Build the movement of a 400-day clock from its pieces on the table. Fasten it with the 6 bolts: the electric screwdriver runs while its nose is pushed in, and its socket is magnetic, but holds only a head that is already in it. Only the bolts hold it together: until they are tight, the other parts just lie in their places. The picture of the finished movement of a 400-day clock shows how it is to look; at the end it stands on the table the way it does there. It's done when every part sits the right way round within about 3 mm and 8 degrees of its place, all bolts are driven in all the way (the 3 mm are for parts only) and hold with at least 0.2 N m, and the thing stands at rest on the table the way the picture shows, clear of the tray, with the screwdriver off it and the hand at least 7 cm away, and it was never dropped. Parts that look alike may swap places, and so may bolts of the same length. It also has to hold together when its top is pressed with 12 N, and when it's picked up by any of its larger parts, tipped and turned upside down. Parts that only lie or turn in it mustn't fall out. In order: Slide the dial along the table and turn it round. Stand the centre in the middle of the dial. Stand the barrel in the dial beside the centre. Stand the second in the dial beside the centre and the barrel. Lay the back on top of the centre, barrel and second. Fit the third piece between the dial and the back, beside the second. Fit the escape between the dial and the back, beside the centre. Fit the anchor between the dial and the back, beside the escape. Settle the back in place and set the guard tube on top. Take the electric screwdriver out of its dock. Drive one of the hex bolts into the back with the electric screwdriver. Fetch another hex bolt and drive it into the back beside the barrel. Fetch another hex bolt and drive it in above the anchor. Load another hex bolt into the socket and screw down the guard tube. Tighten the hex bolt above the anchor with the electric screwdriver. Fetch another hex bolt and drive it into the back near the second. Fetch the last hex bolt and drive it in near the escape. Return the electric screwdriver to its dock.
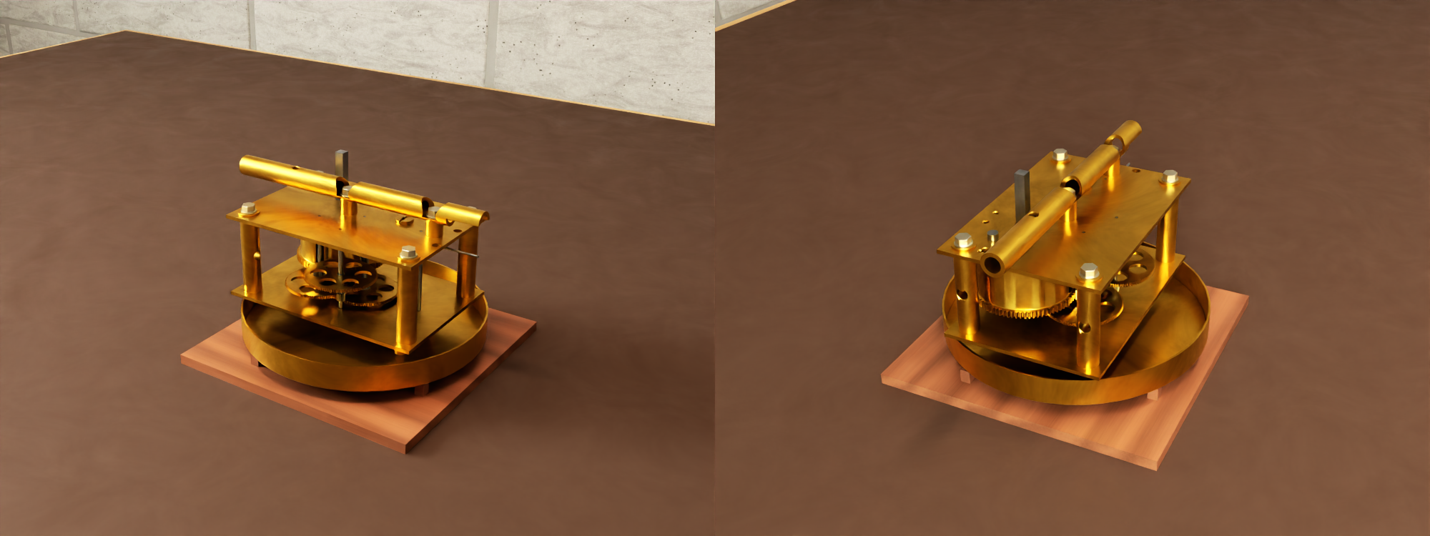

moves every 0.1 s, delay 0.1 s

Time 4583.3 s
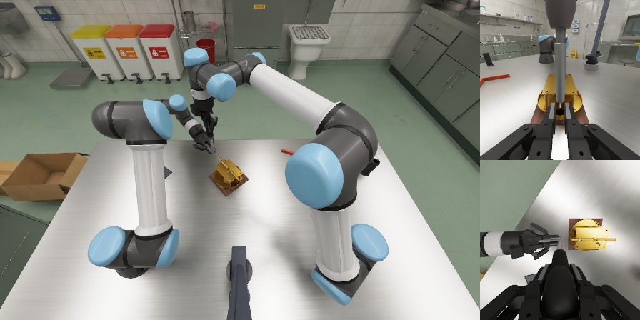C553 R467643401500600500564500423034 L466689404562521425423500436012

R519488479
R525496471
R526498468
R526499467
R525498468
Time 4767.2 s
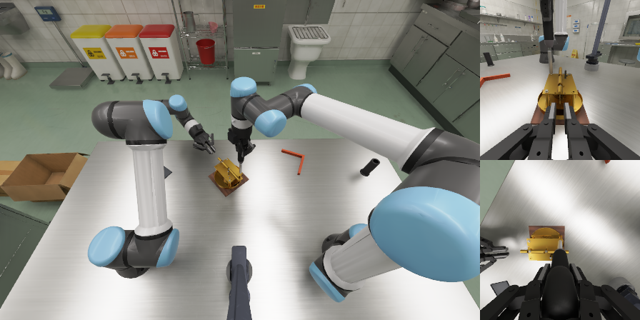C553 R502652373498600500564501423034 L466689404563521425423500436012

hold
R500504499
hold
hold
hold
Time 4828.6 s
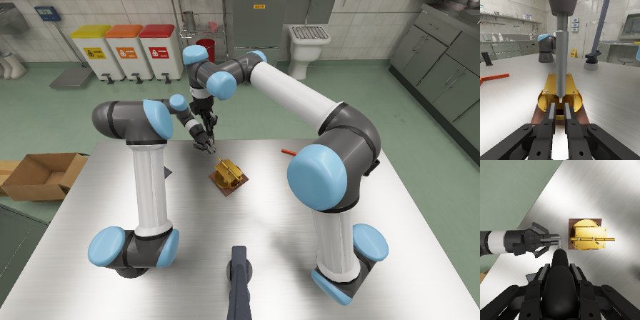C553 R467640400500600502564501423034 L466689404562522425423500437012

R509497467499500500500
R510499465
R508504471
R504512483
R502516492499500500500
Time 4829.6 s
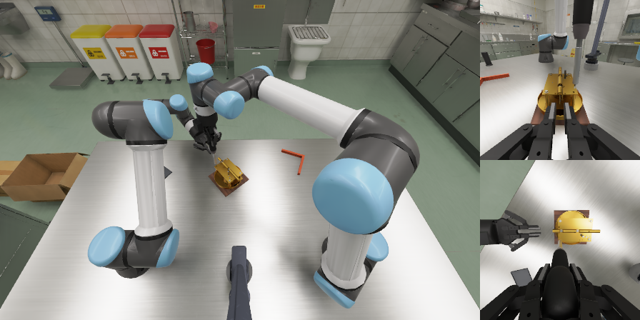C553 R472646383500600501564501423034 L466689404562522425423500437012

R500500500
hold
hold
hold
hold
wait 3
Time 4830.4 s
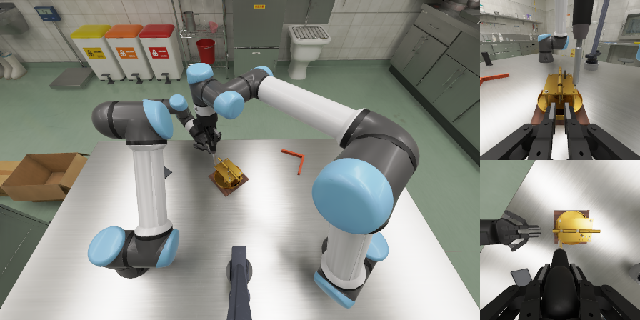C553 R472646383500600501564501423034 L466689404562522425423500437012

hold
hold
hold
hold
hold
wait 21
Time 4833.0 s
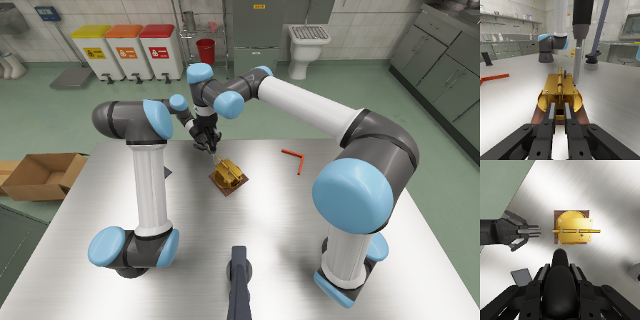C553 R472646383500600501564501423034 L466689404562522425423500437012

hold
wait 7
R500501500
R499505499501500499500
R499507499
R499504499
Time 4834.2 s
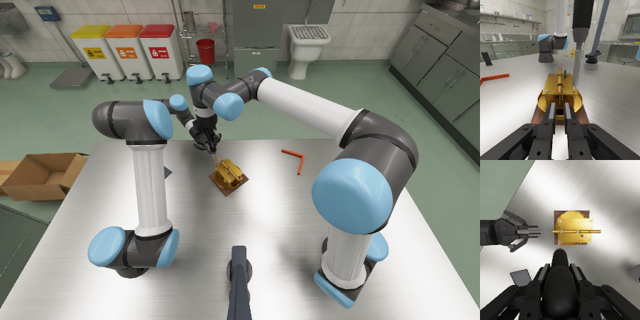C553 R471648382501600501564501423034 L466689404562522425423500437012

hold
R500499500
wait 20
R501499501499500501500
R502499501
hold
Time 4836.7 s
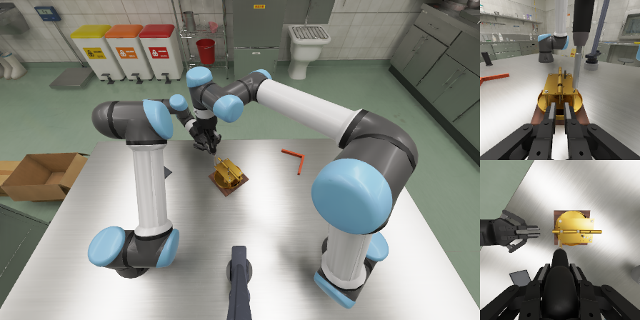C553 R472649383500600501564501423034 L466689404562522425423500437012

hold
hold
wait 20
R499499499501500499500
hold
hold
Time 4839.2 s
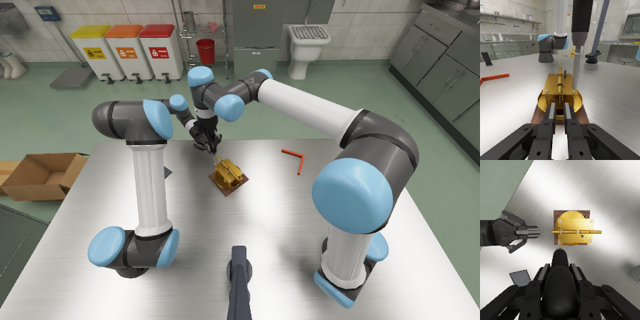C553 R472649383500600501564501423034 L466689404562522425423500437012

hold
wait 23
R501499501499500501500
hold
hold
R501499500
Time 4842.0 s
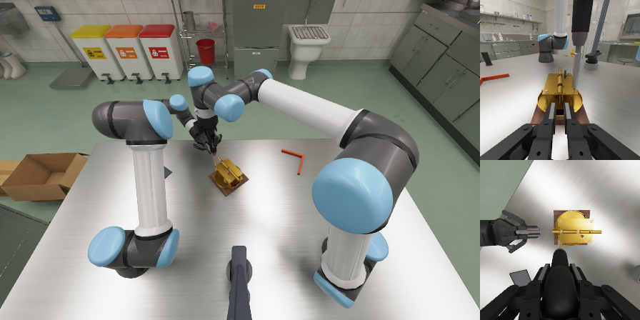C553 R472649383500600500564501423034 L466689404562522425423500437012

hold
hold
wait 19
R500501500
R500503500
R500504500
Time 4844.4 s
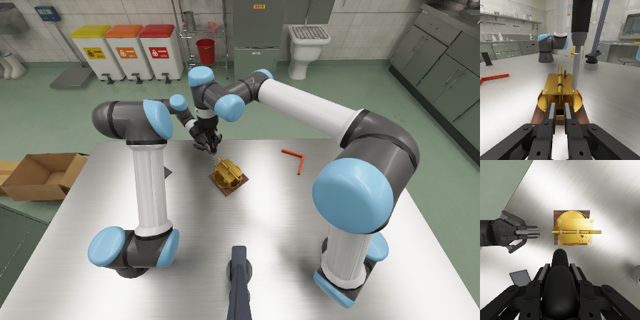C553 R472649383500600501564501423034 L466689404562522425423500437012

R500503500
R500502500
R500501500
R500501500
R500501500
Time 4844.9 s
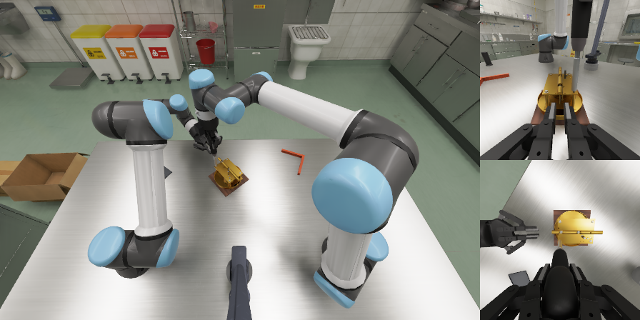C553 R472651383500600501564501423034 L466689404562522425423500437012

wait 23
R500502500
R500503500
R500504500
hold
R500504500
hold
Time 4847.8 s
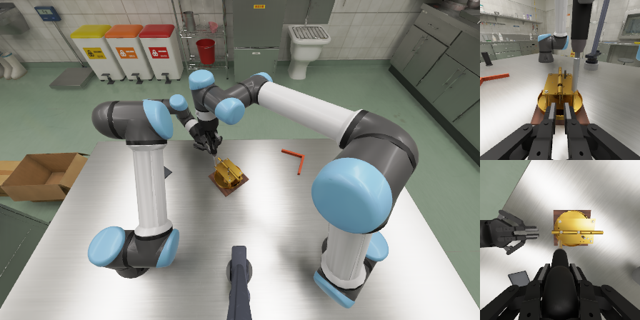C553 R472651383500600501564501423034 L466689404562522425423500437012

R500504500
hold
R500504500
R500504500
hold
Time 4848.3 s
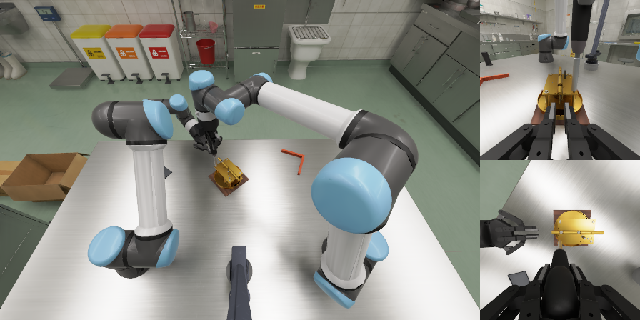C553 R472652383500600500564500423034 L466689404562522425423500437012

R500504500
R500505500
hold
hold
hold
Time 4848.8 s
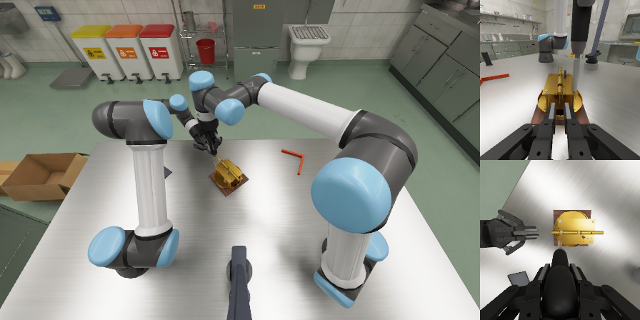C553 R472652383500600500564500423034 L466689404562522425423500437012

hold
R500504500
R500505500
hold
hold
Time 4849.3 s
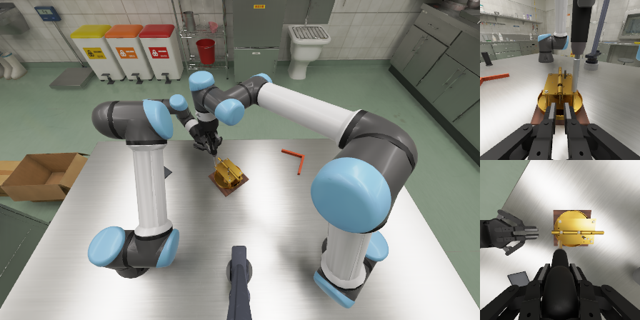C553 R472652383500600500564500423034 L466689404562522425423500437012

hold
hold
hold
R500505500
hold
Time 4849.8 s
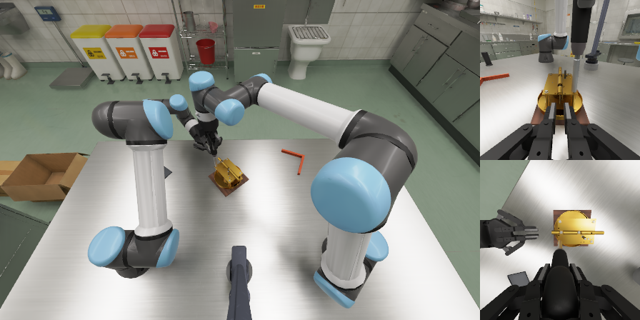C553 R472653383500600500564500423034 L466689404562522425423500437012

hold
hold
hold
hold
hold
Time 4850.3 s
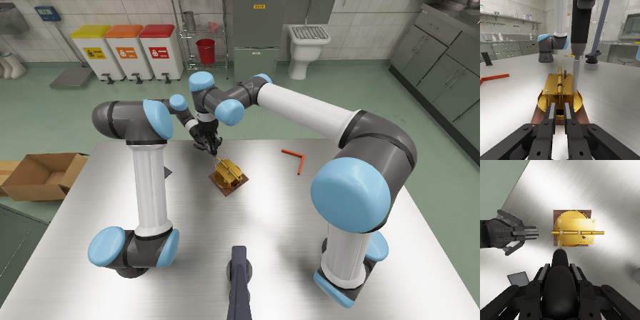C553 R472653383500600500564500423034 L466689404562522425423500437012

hold
R500504500
R500505500
hold
hold
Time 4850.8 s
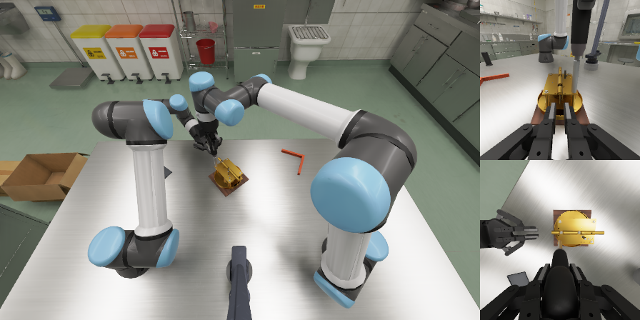C553 R472653383500600500564500423034 L466689404562522425423500437012

hold
hold
hold
hold
hold
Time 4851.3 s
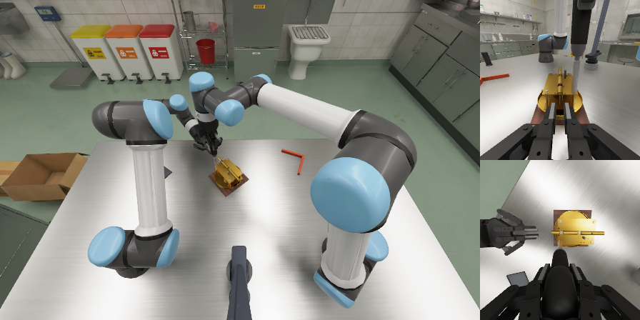C553 R472653383500600500564500423034 L466689404562522425423500437012

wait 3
R500503500
R501501500
R501498500
R500497500
R500497500
